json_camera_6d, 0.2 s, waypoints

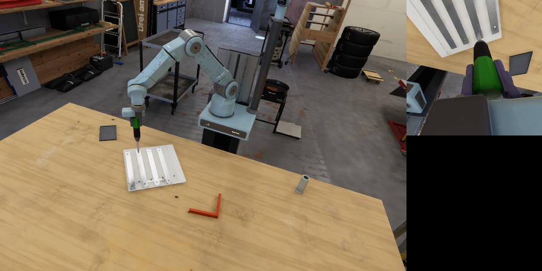R -326 -60 1255, -9 80 59, -98 4 -21, 33. Base. Camera 1691, 12 -80 -58
{"arm": {"position": [-0.326, -0.060, 1.255], "rotation": [0.193, 0.596, -0.780, -0.977, 0.040, -0.211], "gripper": 0.033}, "base": [0.000, 0.000, 0.000]}

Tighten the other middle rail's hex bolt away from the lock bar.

{"arm": {"position": [-0.322, -0.060, 1.258], "rotation": [0.192, 0.597, -0.779, -0.974, 0.020, -0.225], "gripper": 0.000}, "base": [0.000, 0.000, 0.000]}
